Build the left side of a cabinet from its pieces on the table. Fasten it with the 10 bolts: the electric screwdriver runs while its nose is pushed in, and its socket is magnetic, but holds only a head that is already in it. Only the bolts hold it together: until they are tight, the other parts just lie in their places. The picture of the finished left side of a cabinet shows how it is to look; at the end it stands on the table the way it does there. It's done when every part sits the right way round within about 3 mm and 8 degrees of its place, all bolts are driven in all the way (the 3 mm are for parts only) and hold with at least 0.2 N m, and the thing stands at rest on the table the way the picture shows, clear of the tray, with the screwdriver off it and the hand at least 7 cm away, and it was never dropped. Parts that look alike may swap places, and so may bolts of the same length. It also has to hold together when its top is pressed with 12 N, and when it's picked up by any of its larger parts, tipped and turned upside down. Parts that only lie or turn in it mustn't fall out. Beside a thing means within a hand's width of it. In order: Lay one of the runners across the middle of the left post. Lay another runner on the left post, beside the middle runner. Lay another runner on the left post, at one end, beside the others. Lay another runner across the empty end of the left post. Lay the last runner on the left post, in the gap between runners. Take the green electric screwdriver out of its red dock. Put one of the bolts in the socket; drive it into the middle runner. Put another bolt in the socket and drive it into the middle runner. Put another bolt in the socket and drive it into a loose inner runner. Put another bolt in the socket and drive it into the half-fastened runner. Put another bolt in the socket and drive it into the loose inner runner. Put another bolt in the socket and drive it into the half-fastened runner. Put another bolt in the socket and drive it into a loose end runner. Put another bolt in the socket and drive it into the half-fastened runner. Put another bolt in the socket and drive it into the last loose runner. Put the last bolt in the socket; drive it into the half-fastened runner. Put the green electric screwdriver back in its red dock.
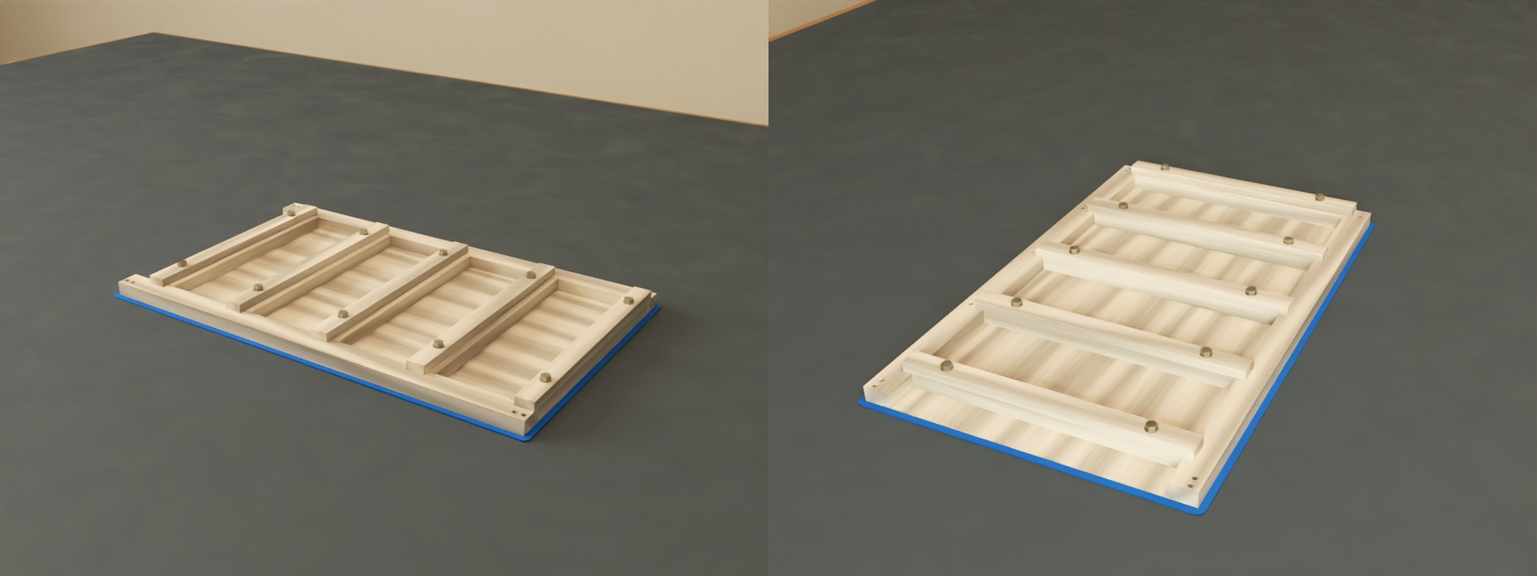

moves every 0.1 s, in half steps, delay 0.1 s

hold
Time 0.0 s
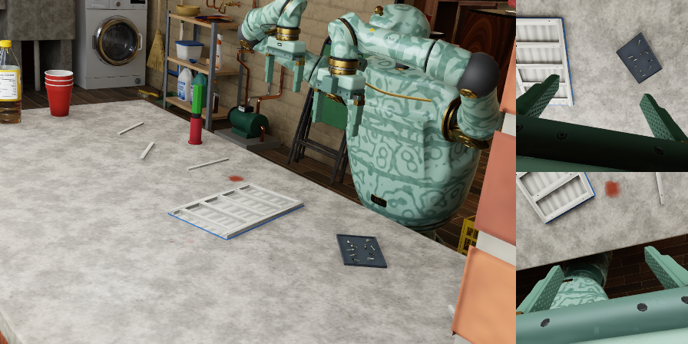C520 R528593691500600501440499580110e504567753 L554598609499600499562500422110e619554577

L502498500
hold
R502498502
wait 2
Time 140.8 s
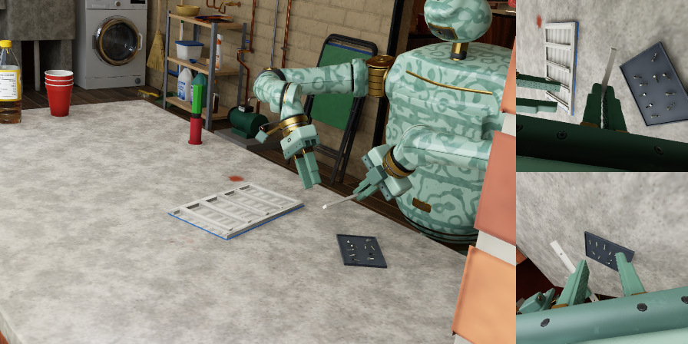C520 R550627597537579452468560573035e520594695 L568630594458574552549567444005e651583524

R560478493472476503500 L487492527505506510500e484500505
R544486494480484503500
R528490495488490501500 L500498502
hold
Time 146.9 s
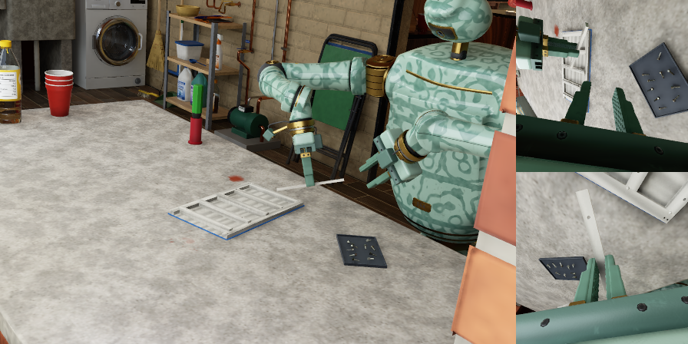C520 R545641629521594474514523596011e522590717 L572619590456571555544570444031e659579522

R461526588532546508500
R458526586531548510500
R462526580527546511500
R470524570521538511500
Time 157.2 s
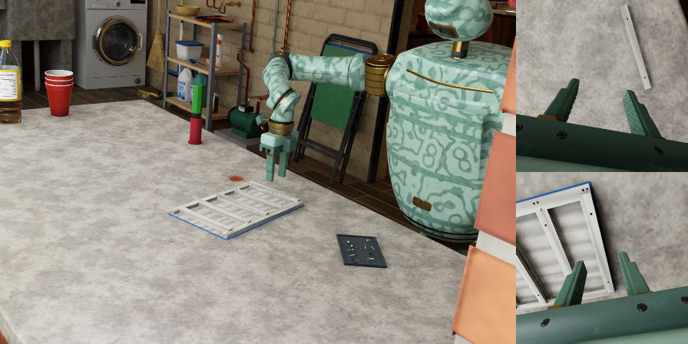C520 R527650660501600501564499577044e528587733 L634638522485597519599515502061e713581534

L570518422489472485500
L568516424487472485503e519510513
L568514424487472485500
L568516420487472487503
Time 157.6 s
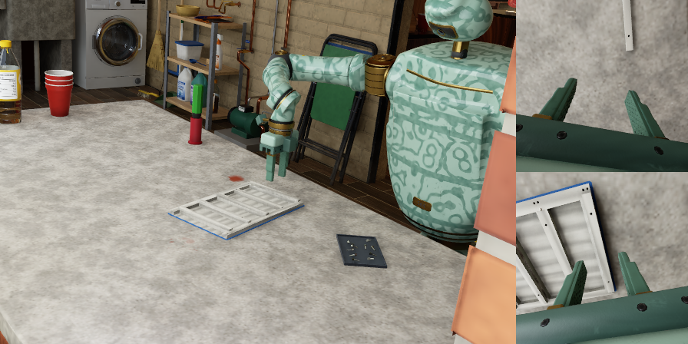C520 R527650660501600501564499577044e528588733 L650642505494599509597504523067e717582537

L560516429487474489500
L553516439487478491500
L536514458492486492500
L521514477494490496500
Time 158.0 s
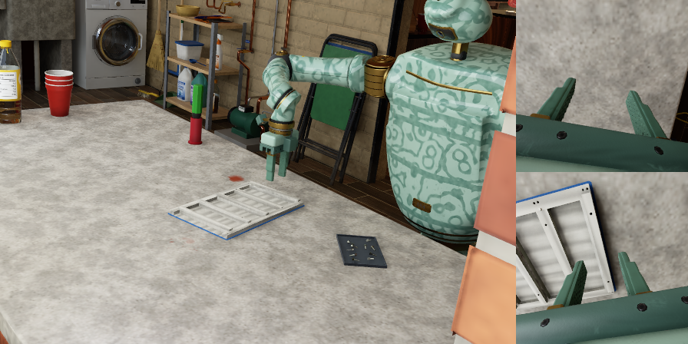C520 R527650660501600501564499577044e528587733 L662645491500600501592499540070e718582537

L509508489
hold
L500500500500500498500
hold
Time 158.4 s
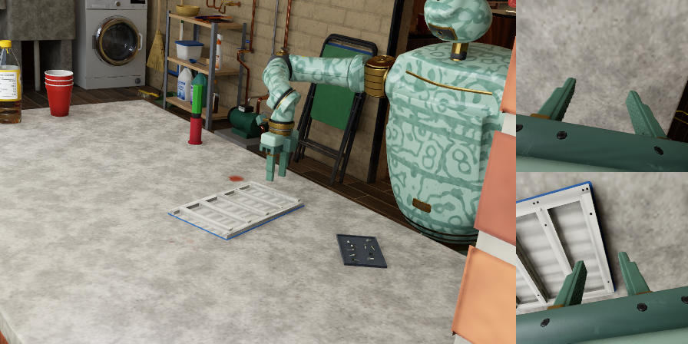C520 R527650660501600501564499577044e528587733 L664647489501600499590499543070e718582537

hold
hold
hold
B500499500
B500492502
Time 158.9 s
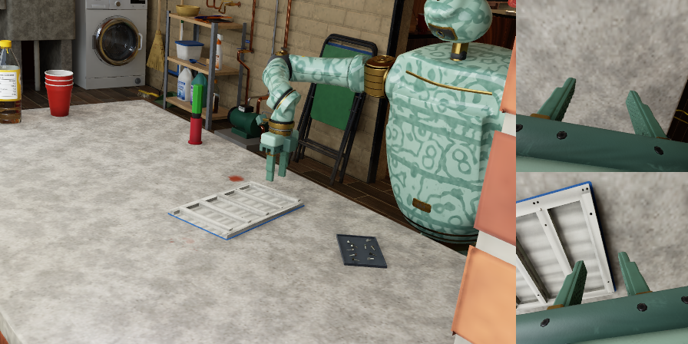C520 R527650660501600501564499577044e528587733 L664647489502600499590499543070e717582537

B499482505
B498472507
B498463509
B498456511
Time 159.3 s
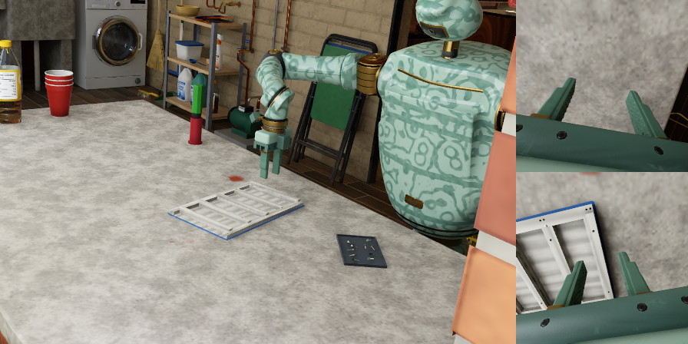C520 R521650667501600501562499578044e520587740 L661647499502600499590499545070e713582548

B498450512
B498445513
B497442514
B497441515
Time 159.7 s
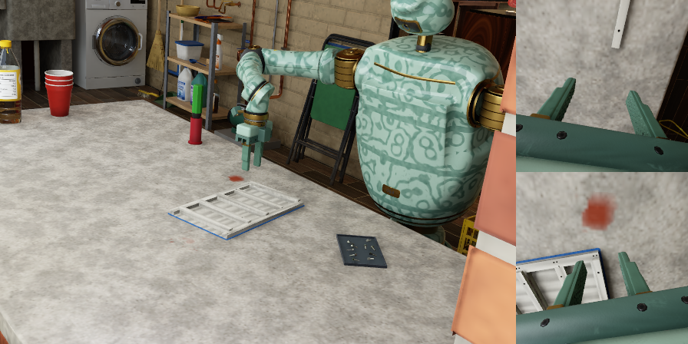C520 R507650681501600501559499581044e503587754 L653647519502600499588499548070e704582570

B498444514
B498447513
B498452511
B498459510
